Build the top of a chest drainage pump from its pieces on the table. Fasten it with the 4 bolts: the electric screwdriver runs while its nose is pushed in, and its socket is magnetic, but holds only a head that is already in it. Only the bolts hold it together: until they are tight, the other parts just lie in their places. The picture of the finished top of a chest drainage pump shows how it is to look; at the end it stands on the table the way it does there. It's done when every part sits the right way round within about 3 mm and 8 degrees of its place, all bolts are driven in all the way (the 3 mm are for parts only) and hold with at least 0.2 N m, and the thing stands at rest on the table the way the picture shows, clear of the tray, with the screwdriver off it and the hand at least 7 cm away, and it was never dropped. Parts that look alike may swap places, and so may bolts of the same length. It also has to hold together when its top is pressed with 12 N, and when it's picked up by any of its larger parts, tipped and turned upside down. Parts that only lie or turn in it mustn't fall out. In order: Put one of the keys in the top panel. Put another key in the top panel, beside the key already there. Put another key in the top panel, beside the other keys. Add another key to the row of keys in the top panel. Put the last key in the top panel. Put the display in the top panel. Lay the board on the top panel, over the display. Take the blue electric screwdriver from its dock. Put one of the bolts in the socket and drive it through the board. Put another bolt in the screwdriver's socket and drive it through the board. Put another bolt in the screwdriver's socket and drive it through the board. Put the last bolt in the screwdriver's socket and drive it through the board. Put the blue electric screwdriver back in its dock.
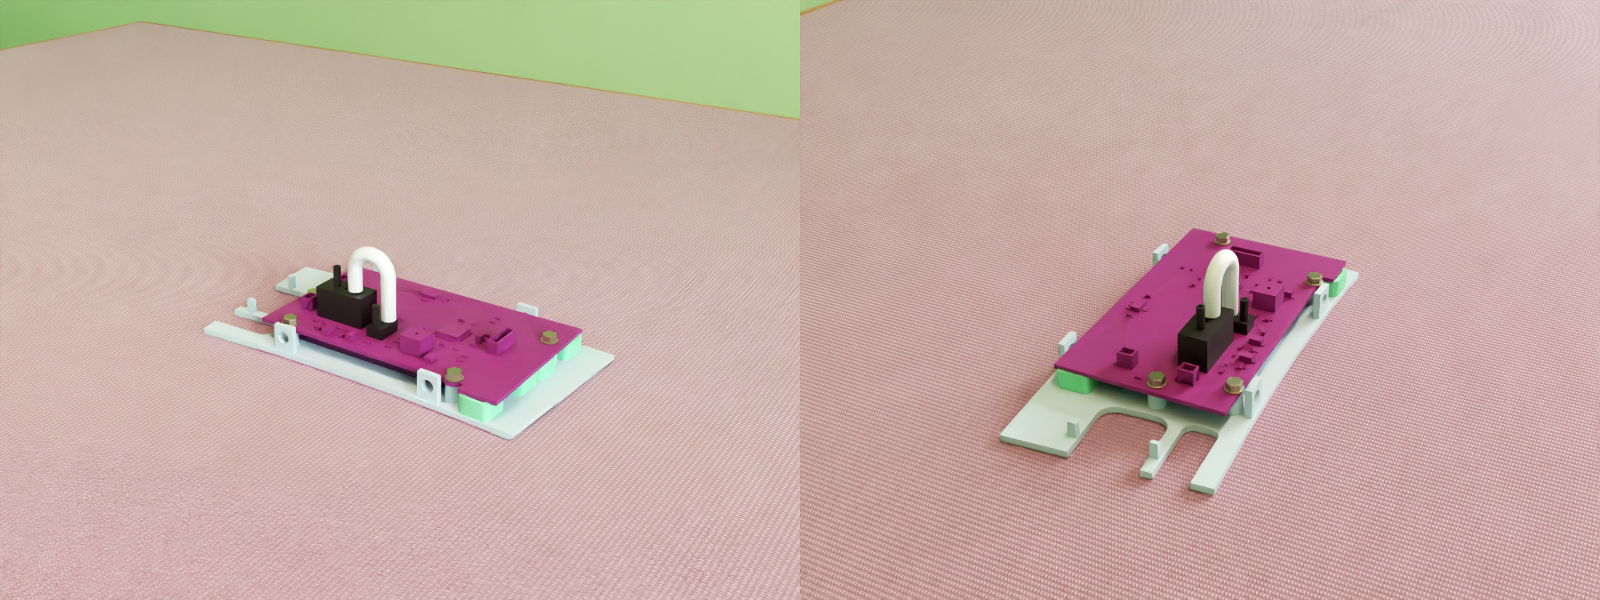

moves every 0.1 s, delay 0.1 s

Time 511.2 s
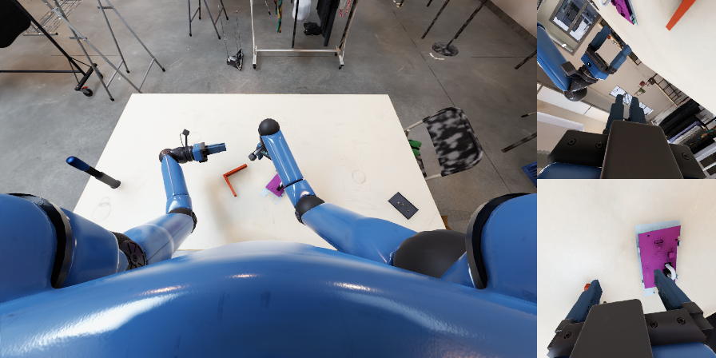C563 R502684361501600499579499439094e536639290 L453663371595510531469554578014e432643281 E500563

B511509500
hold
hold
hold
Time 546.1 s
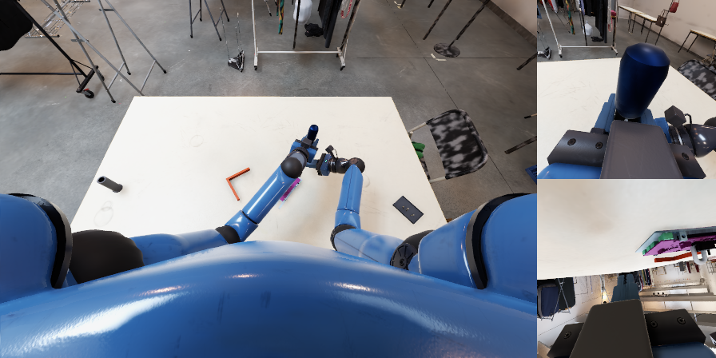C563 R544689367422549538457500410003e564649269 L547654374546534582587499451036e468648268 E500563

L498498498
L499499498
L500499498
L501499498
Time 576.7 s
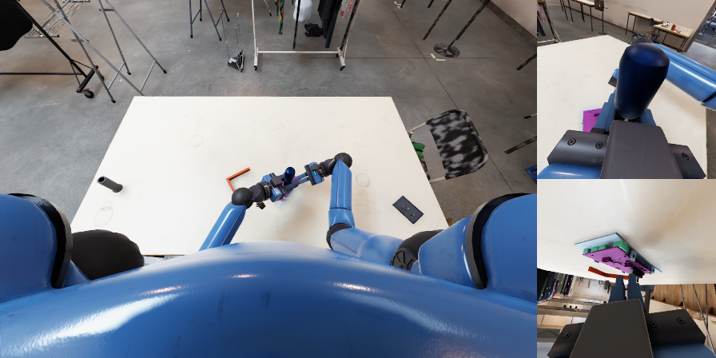C563 R536693341423563491541539417009e561650269 L527662330581533548551500414035e440651233 E500563

R543500490525484495500
R543500490525483494500
R544501490524483493500
R546503492524483492500
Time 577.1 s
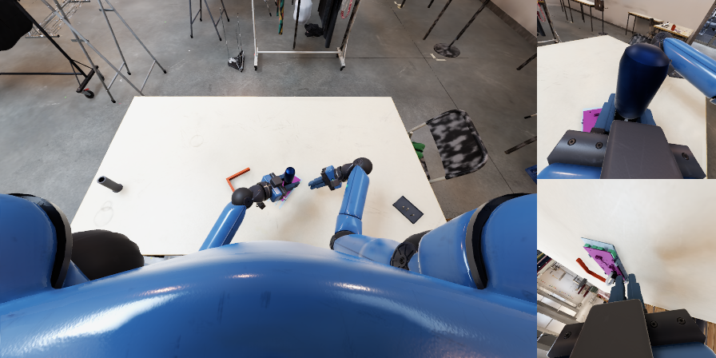C563 R555693337430571499562561450009e563651264 L527662330581533548551500414035e440651233 E500563

R547503494524483490500
R547502495523482489500
R547502494521481489500
R548501493520481488500
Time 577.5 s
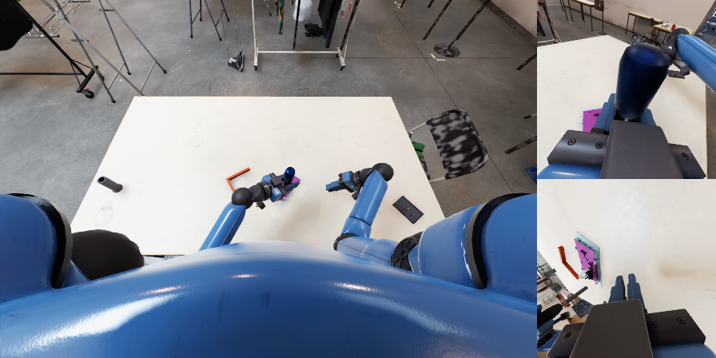C563 R576694334440579508579561492009e566650263 L527662330581533548551500414035e440651233 E500563

R549501492519480487500
R550502491517478487500
R550502488515477487500
R551500486514477487500
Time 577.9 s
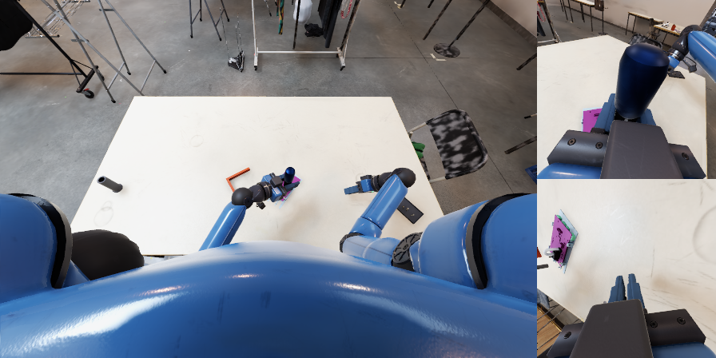C563 R598695329452587513584542533009e572650263 L527662330581533548551500414035e440651233 E500563

R550499485512476487500
R549499484511474487500
R548500483509473489500
R549500483507472490500
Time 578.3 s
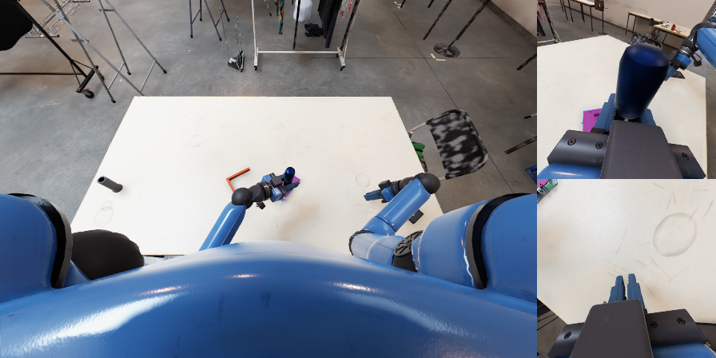C563 R620695322462592512569519570009e579647265 L527662330581533548551500414035e440651233 E500563

R548499482506472490500
R547499480505471492500
R545498479504471494500
R543497479503471495500
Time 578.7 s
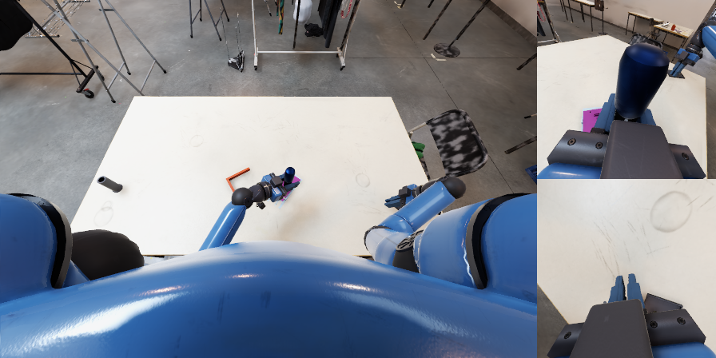C563 R640694314469595505534506594009e591643268 L527662330581533548551500414035e440651233 E500563

R541497481503471496500
R539497483502473498500
R532497487501480498500
R521498491501487498500
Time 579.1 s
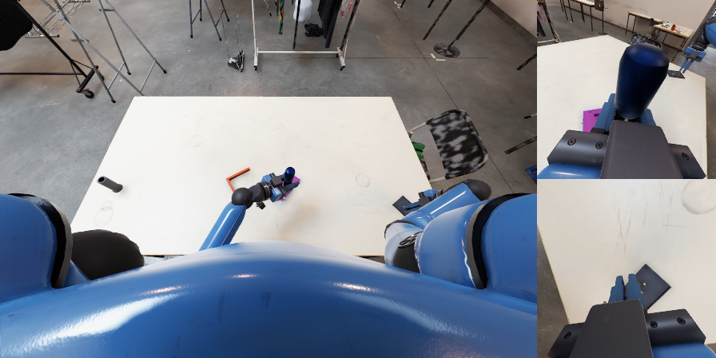C563 R657693307472596497496502600009e603635271 L527662330581533548551500414035e440651233 E500563

R511499495501493499500
hold
R501499500500499499500
hold
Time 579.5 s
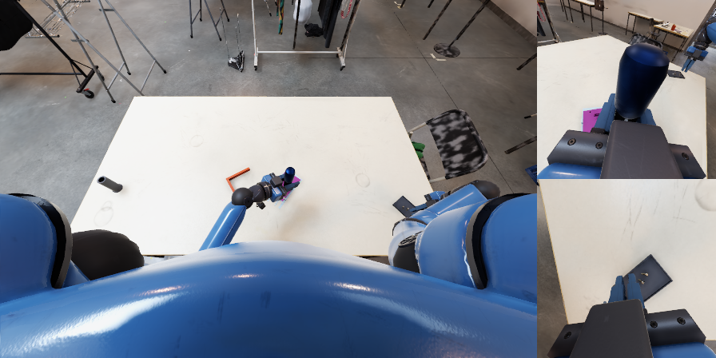C563 R660693305473596496489501599009e605634271 L527662330581533548551500414035e440651233 E500563

hold
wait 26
R500501500
R503507500
R506513500
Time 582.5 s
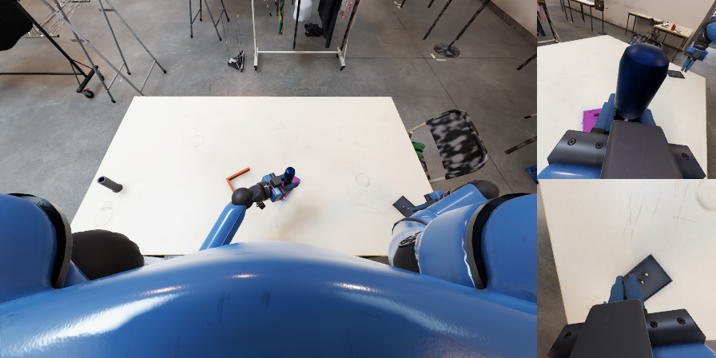C563 R660694306473596496489501599009e605633272 L527662330581533548551500414035e440651233 E500563

R508518500500499500500
R508520500
R505516500
R501511499
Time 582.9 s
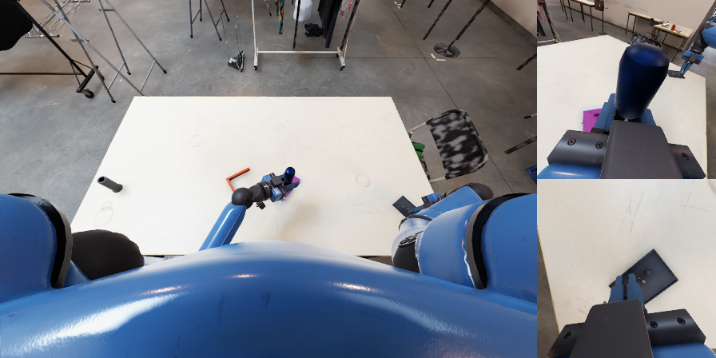C563 R663702306472596496488501599009e610630273 L527662330581533548551500414035e440651233 E500563

R499507499
R500504499
hold
hold
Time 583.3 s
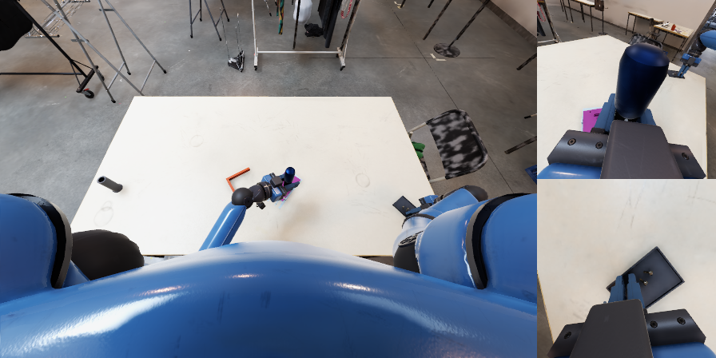C563 R664704306473596496488501599009e610629274 L527662330581533548551500414035e441651233 E500563

R500501500500499500497
hold
R500501500500500500500
hold
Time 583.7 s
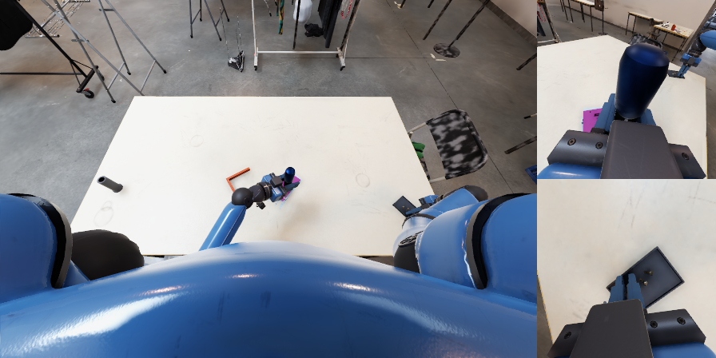C563 R664704306473596496487501599009e610629274 L527662330581533548551500414035e440651233 E500563

hold
R500501499500500500497
hold
hold
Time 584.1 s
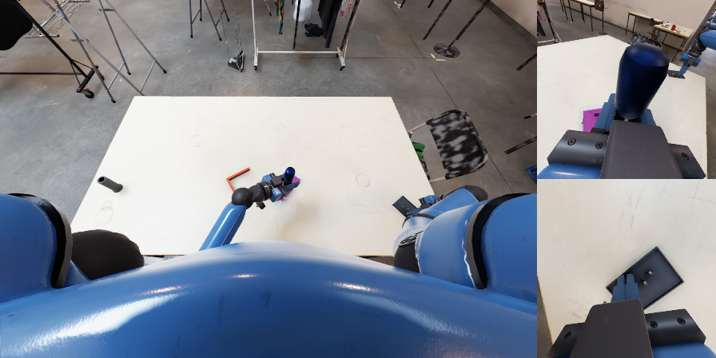C563 R664704306473596496487500599002e610629273 L527662330581533548551500414035e440651233 E500563

R499501499500500500504
hold
hold
hold
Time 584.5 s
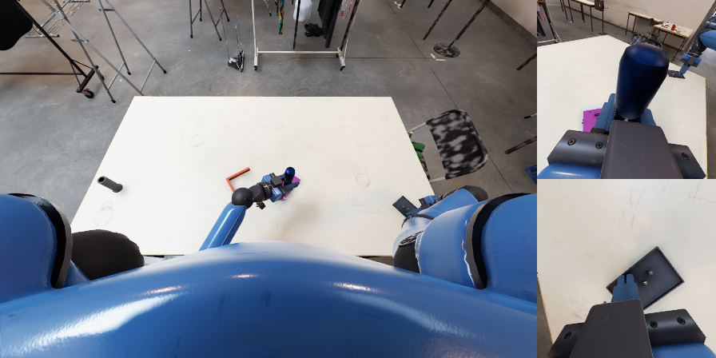C563 R664704306473596496487500599003e610630273 L527662330581533548551500414035e440651233 E500563

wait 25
R499499500
R499495500
R498489502500502500500
R494485503500505500500
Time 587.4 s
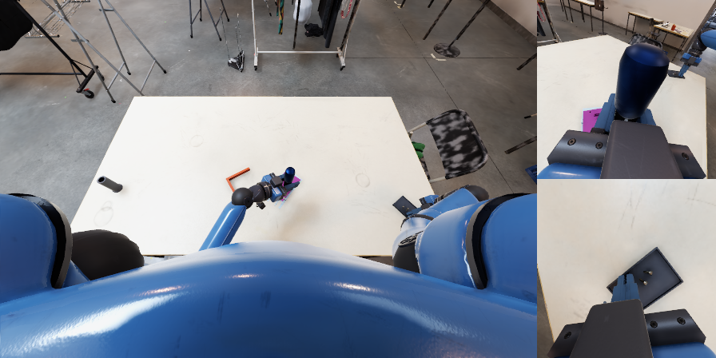C563 R663702306473596496488501599003e608631273 L527662330581534548551500414035e440651233 E500563

R487485507499511501500
R479490511498519502500
R472494515498525502500
R467497519498528503500
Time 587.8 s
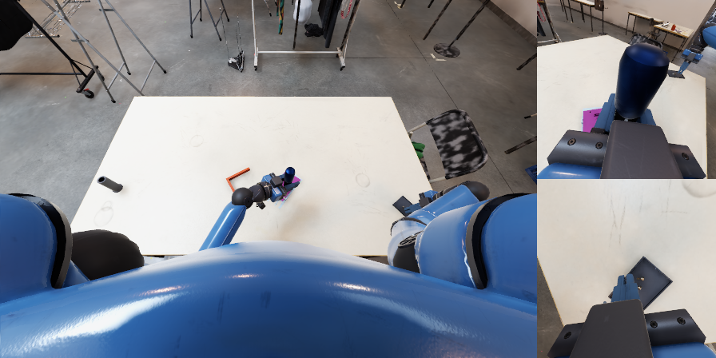C563 R654698311472596501515503599003e601636271 L527662330581533548551500414035e440651233 E500563

R465498520498529504500
R465498519497530505500
R465498518497530507500
R466498518497529508500
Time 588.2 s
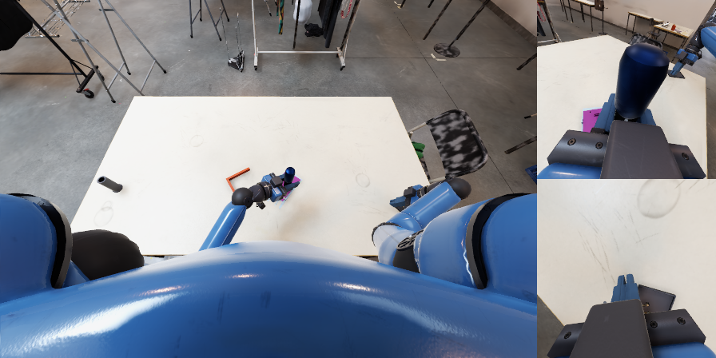C563 R637697320467594512561511578003e591642269 L527662330581533548551500414035e440651233 E500563

R466498518496529509500
R465498518495529509500
R465498518495528510500
R465497518495528511500
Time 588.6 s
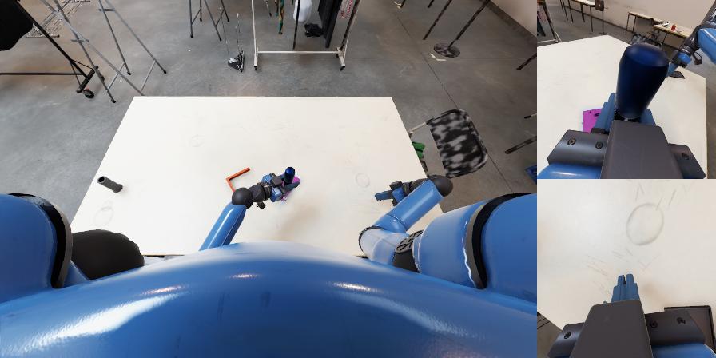C563 R623696327462591519584525548003e582646267 L527662330581533548551500414035e440651233 E500563

R466497517494527512500
R466498517493527513500
R467499518492527514500
R467498518491526515500
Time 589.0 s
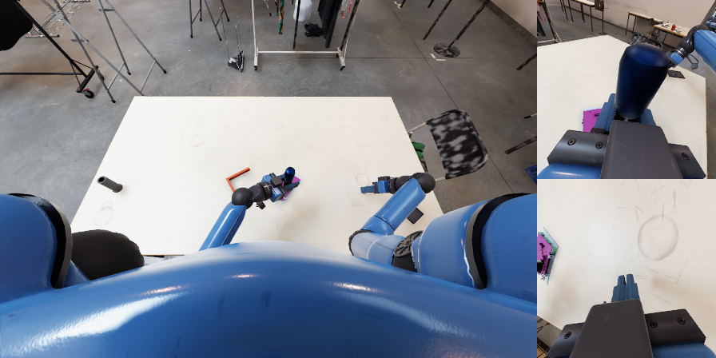C563 R608695335455585527589545507003e575648265 L527662330581533548551500414035e440651233 E500563

R467497518491525515500
R467497517490524515500
R467496516489524516500 L503497500
R467495516489523516500 L507493500
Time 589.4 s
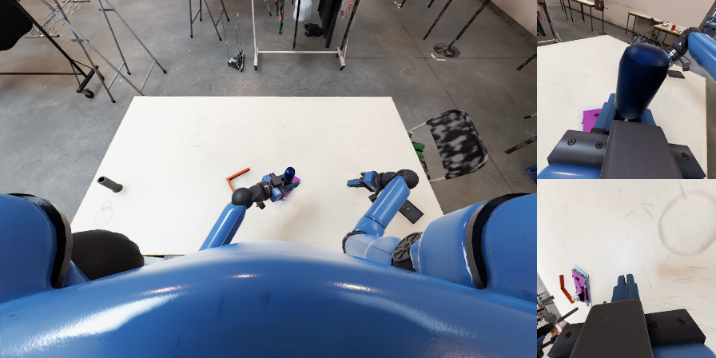C563 R593694343448579532572561467003e571649264 L528661330581533548551500414035e441651233 E500563

R467496515488522517500 L514488505
R467497515487522517500 L521484511
R468497515487521517500 L524482521
R469496515486521518500 L524482531500501500500
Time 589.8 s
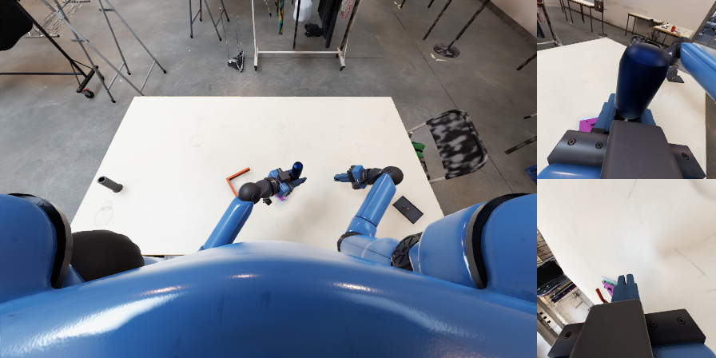C563 R578692350440572535539565435003e568650264 L536655336581533548551500414035e445652242 E500563

R469496515485520518500 L522483537
R469496515484519518500 L519485541
R469496515483518518500 L516487543
R469497515483517519500 L514488545
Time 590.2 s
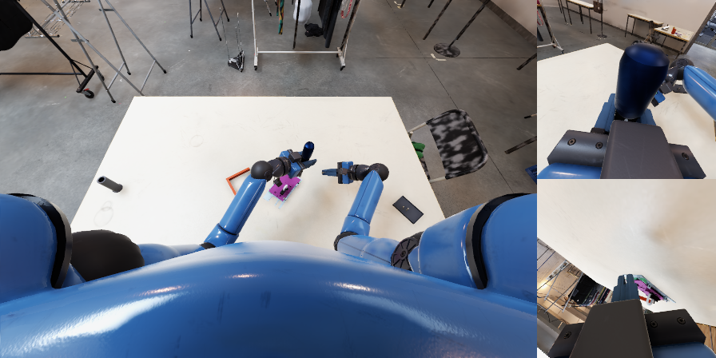C563 R564691357432563537500551414003e565650265 L545649353582533547550499414035e457651260 E500563

R469497515483516519500 L512490542
R469497514482516518500 L510494537
R471497513482515517500 L506499526
R474497512482513516500 L503504515
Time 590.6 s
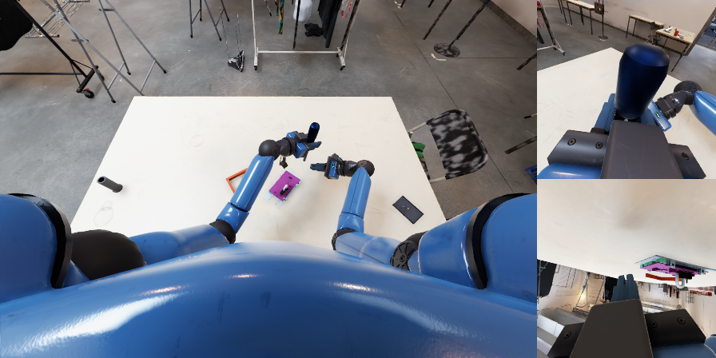C563 R550690363425554538468520408003e564650267 L550647370582533547550499414035e464646274 E500563

R480497510486509513500 L501506506
R486497506491506508500 L500505501
R493498502495504504500 L499503498
hold
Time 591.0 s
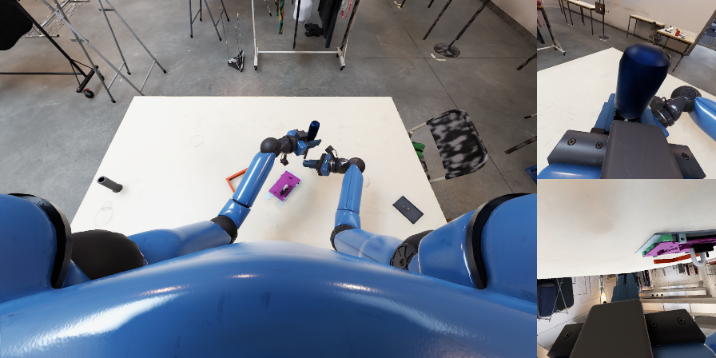C563 R544689366422550538457500410003e564649269 L550649371581533547550500414035e464646275 E500563

L500499499
hold
hold
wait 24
L499502499
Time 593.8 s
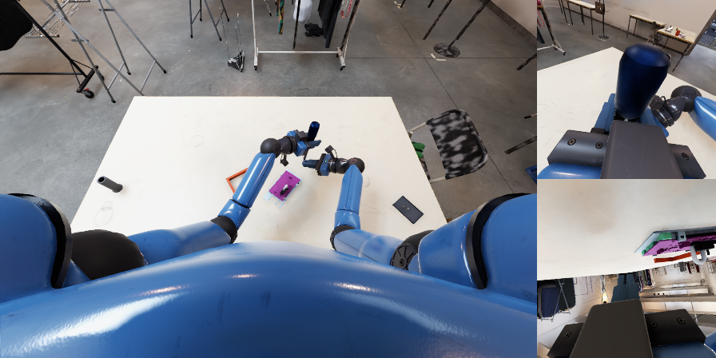C563 R544689366422550538457500410003e564649269 L550650371581533547550500414035e464646275 E500563

L499505499
L500505499
R500499500 L501504500
L500504500
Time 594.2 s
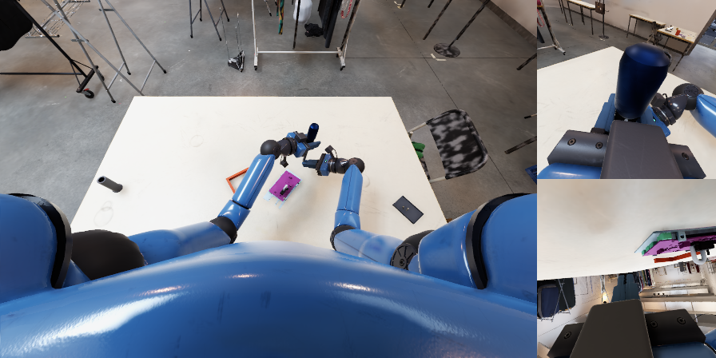C563 R544689366422550538457500410003e564649269 L550652371581533548551500414035e464646275 E500563

L498502500
L497501499
L497500497501500500500
L498500496
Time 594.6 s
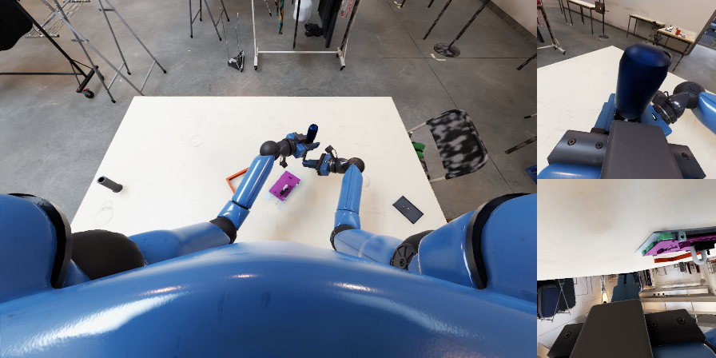C563 R544689366422550538457500410003e564649269 L550653371582533548550500414035e464647274 E500563

L500500497
L502500497
L502500498
L502500500
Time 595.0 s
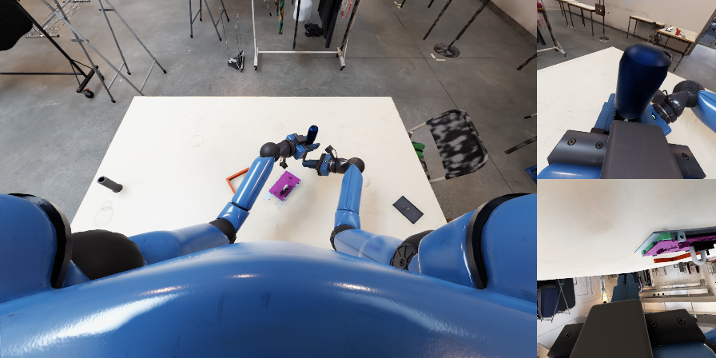C563 R544689366422550537457500410003e564649269 L550653370581533548550501414035e464647273 E500563

hold
L500499501
L498499501
hold
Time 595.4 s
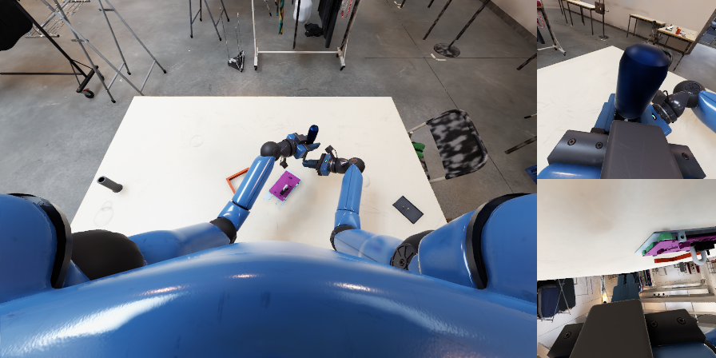C563 R544689366422550538457500410003e564649269 L550653371581533548550500414035e464646274 E500563

L498499499
L498499498
L500499498
L501500498
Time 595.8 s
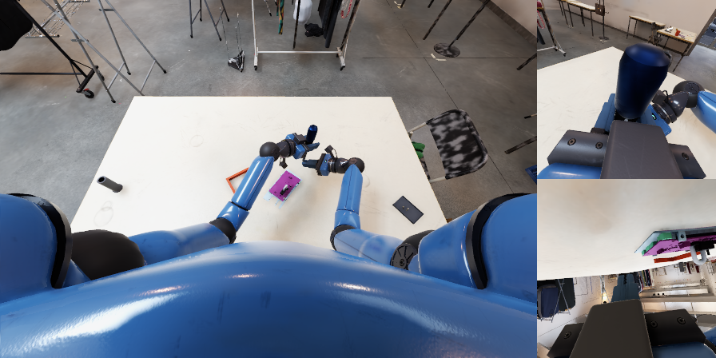C563 R544689366422550538457500410003e564649269 L550653371582532548551501414035e463647274 E500563

L502500499
hold
L501499500
L500499501
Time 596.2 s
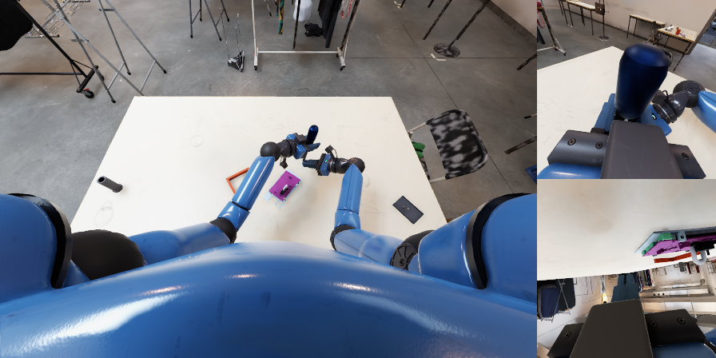C563 R544689366422550538457500410003e564649269 L550653371581533548550501414035e464647274 E500563

L499499500
hold
hold
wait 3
R500499499500500501500
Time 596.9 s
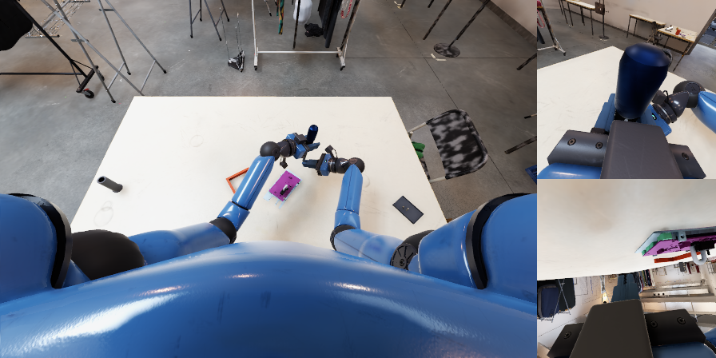C563 R544689366422550538457500410003e564649269 L550653371581533548550501414035e464646274 E500563

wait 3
L500500499
L500501499
R499499500502500502500 L501502499
R499498500503500505500 L501503499
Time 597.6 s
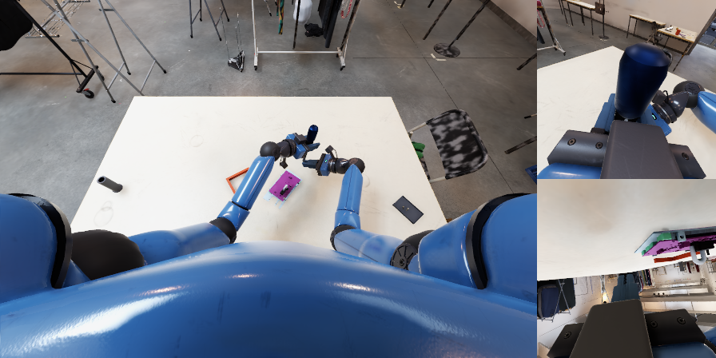C563 R544690366422550538457500410003e564649269 L550653371581533548550500414035e464647274 E500563

R499498501504500509500 L501503499
R499498501506500512500 L501503500
R499498501507500514500
R498498501507500514500 L500502499
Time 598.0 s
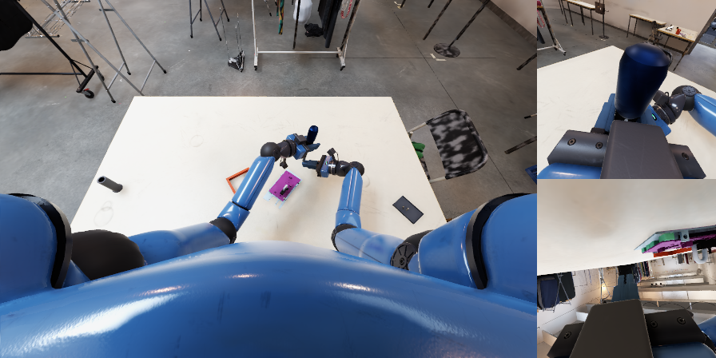C563 R544690367416535541457500410003e565649271 L550654371581533548550500414035e464646274 E500563

R498498501507500514500 L499503499
R499497501507500514500
R499497500507500514500 L500503499
R499498500507500514500
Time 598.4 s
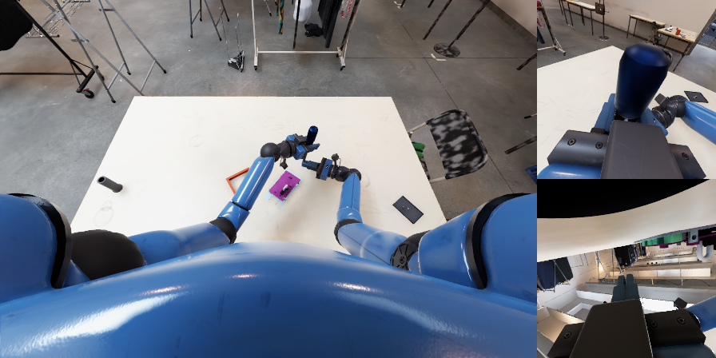C563 R543690367411513543457500410003e568646277 L550654371582533548551500414035e464647274 E500563

R499498500505500510500 L500503499
R499497500503500505500
hold
L499503498
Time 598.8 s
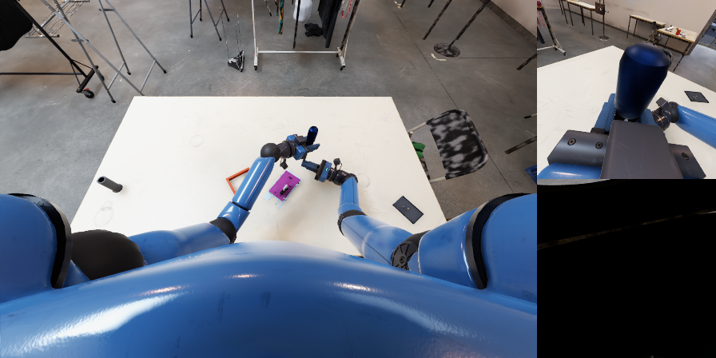C563 R542690367410500544456500410003e570644281 L550655371581533548551500414035e464647274 E500563

hold
hold
L500502499
L500500499
L499499499
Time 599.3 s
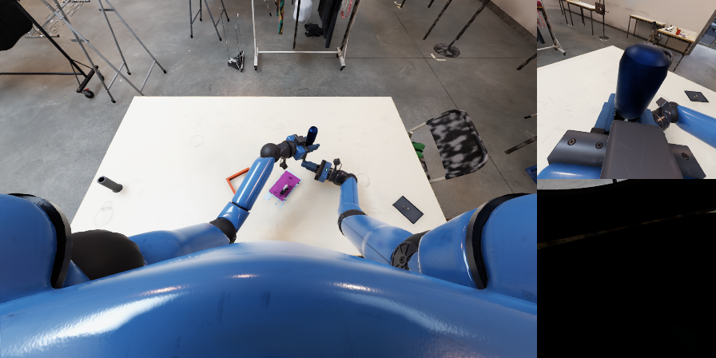C563 R542690367410500543457500410003e570644281 L550655371581533548551501414035e464647274 E500563

hold
hold
hold
L500501499
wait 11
L499502499
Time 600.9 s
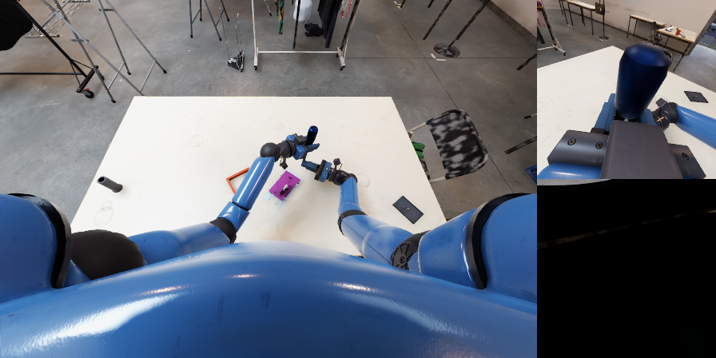C563 R542690367410499543457500410003e570644281 L550654371581533548551500414035e464647274 E500563

L499503498
L500503498
L500503499
L500504499
